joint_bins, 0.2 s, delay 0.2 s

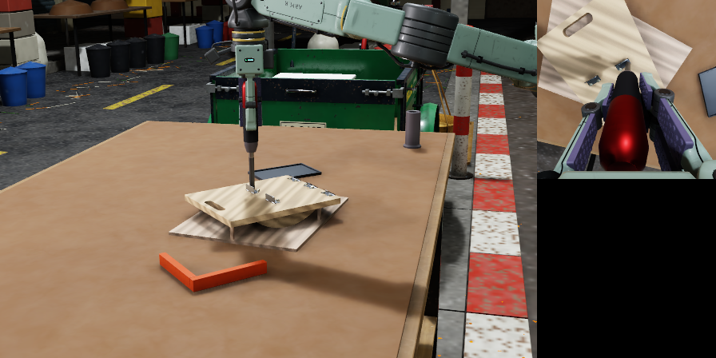R joints -49 105 84 70 79 101 -40, 818 139 188, -1 2 -100, 31 -95 -2, 29. Torso joints 610. Base. Camera 386 1511 483, 27 -92 -28, -96 -27 -2

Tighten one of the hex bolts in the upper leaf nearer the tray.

128 128 128 128 128 128 128 32 128 128 128 128
